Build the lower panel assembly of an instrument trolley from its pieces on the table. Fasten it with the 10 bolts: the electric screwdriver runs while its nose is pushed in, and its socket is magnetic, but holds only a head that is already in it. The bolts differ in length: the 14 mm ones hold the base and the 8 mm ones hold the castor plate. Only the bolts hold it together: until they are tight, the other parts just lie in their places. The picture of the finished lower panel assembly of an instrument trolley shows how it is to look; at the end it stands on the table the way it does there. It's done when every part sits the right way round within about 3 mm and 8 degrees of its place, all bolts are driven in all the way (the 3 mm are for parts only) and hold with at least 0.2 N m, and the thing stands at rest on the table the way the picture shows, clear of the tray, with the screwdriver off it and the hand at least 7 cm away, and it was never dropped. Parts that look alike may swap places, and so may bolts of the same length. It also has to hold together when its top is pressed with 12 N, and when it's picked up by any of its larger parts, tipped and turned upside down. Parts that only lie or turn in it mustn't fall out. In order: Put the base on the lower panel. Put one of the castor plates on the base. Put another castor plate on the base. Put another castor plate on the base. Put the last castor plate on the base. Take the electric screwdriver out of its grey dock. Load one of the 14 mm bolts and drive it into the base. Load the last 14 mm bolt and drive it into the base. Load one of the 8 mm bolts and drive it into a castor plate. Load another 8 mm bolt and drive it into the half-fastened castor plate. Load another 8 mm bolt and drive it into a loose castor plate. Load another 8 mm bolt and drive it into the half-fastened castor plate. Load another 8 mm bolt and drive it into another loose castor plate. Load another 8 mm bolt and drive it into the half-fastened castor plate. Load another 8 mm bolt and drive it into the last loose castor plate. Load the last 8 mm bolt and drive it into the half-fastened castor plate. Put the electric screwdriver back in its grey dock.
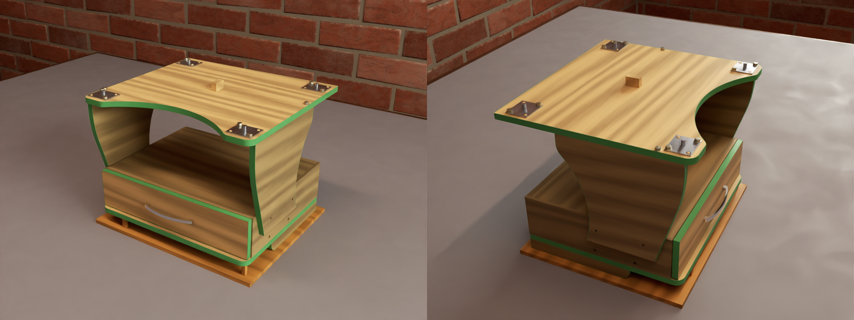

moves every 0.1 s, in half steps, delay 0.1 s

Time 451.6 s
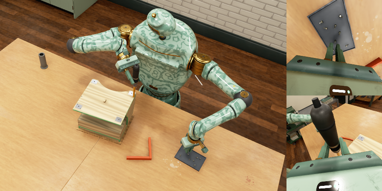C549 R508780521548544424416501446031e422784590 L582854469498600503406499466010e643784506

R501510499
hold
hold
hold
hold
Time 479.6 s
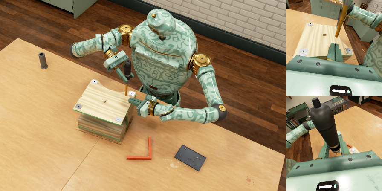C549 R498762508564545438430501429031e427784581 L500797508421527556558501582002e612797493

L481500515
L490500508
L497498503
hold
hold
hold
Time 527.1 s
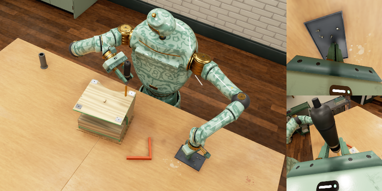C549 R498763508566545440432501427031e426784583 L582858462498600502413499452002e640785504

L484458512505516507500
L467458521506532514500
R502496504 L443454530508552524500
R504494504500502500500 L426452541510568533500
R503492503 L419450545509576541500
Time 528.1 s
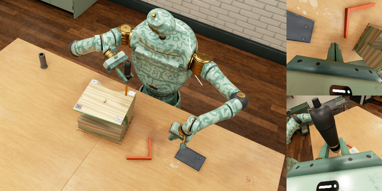C549 R499762508565545439431501427031e426783583 L553833478463589526419455538002e636783501

L416442548482564562500
L418440550479562565500
L417438547475558566500
L417438541471554568500
L417440541470550570500
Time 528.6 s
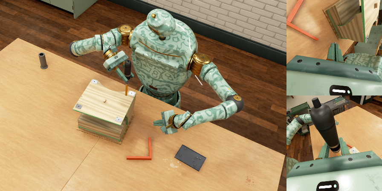C549 R499762508565545439431501427031e426783583 L532818490439567542486439578002e630786498

L420442544467544572500
L420442544463540574500
L421442542464534573500
L430450539469524561500
L442462537476516548500
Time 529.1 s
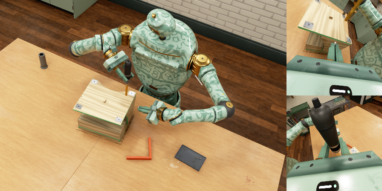C549 R499762508565545439431501427031e426783583 L511803501425539553549478585002e620794495

L455478532484508529500
L463490526494502513500e473504497
L467498521
L473498521
L481500515
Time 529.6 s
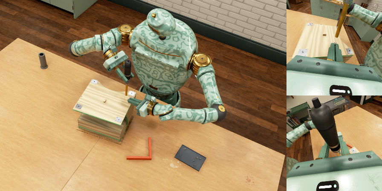C549 R499762508565545439431501427031e426783583 L499798509421527555558502582002e611798493

L489498509
L496498504
L500496503
hold
hold
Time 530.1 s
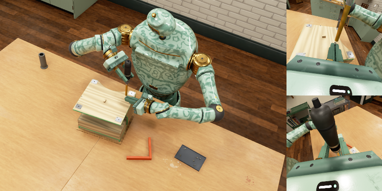C549 R499762508565545439431501427031e426783583 L496798511421527555557501582002e609798493

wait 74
R501498501500502500500
R500498500500510500500
R499500499500522500500
R496504496499532499500
R497506497499536499500
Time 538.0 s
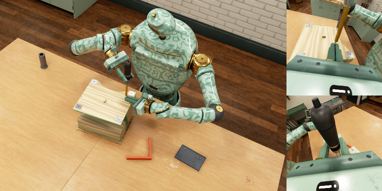C549 R498763508560545434426501433031e425782584 L497797511421527555557501582002e609798493

R499504499500530500500
R497500500499522501500
R497502500500516500500
R499502501500512500500
R500504503501512501500
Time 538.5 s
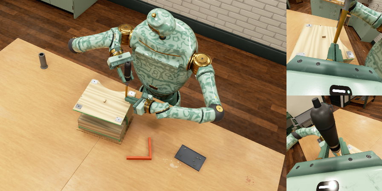C549 R498764507543544421412501453031e425778585 L497798511421527555557501582002e609798493

R501498501500500500500 L501498501
R501496501500496500500 L501496501
hold
hold
hold
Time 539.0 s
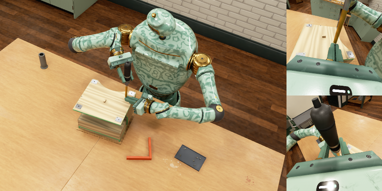C549 R497764507541545420411501455031e425778585 L497798511421527555557501582002e609798493

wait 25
R500498503
R500498503500496500500
R502498504500492500500
R502500504500492500500
R502500504500492500500
R502498504500490500500
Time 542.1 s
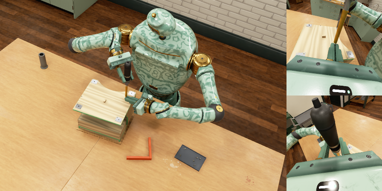C549 R498764507544545422413501451031e425779585 L497798511421527555557501582002e609798493

R503498506500490500500
R503498506500492500500
hold
R501500501501502501500
R500500500501506501500
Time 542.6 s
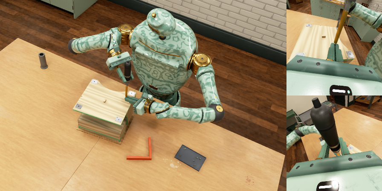C549 R498764508549544425416501445031e425780585 L497798511421527555557501582002e609798493

R499500501501510501500
R499498501500514500500
R499498501500516500500
R500498500500514500500
R499500501501512501500
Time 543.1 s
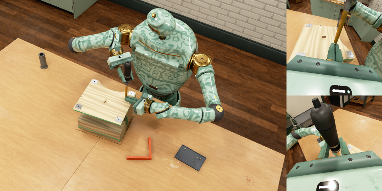C549 R498764507542544421411501454031e425778585 L497798511421527555557501582002e609798493

R499498501500510500500
hold
hold
hold
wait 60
L501500501500500500514
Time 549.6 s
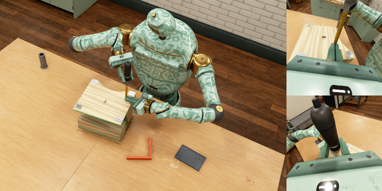C549 R497765507536545418408501460031e425777585 L497798511421527555557501582002e609798493

L501500501500500500508
hold
hold
hold
hold
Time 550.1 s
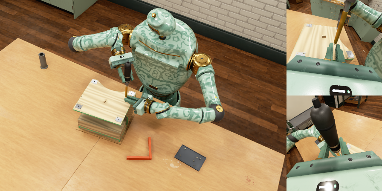C549 R497765507536545418408501460031e425777585 L497798511421527555557501582010e609798493

L501498501
L506496497
L514492491
L527486482
L538484475500500497500
L547490472505498491500
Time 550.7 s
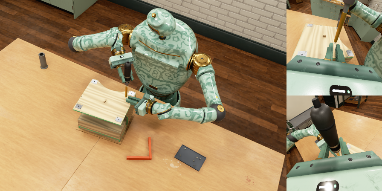C549 R497765507536545418408501460031e425777585 L500797509421527555557501582010e611798493

R501498501 L554504470510494480500
R500500494 L564524468519486461500
R498502482 L572540465527478446500
R492510461500502500500 L577552462532472437500
R488516438 L581556458533466433500
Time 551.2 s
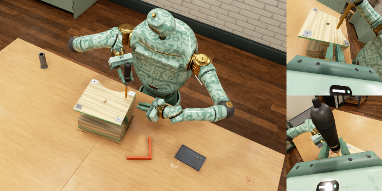C549 R497765505536545418408501460031e426777584 L514800500424540552546476586010e622792495

R485516421500502500500 L585554453531462433500
R486514414500504500500 L588552453528458433500
R485514419499504501500 L587554455525454434500e530468514
R487516431 L584556457522448437500
R489518455 L586554459518444438500
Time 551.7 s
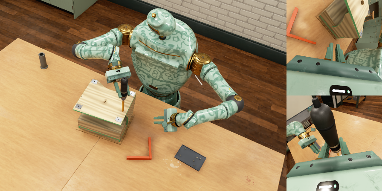C549 R493770485534546418407501462031e431780576 L536814488440568542488440579010e632785499

R493518478 L587552460517442440500
R497518494 L589550459513440444500
R497518500500502500500 L587552457509438446500
R499510501 L587552457504434447500
L590552457500432449500
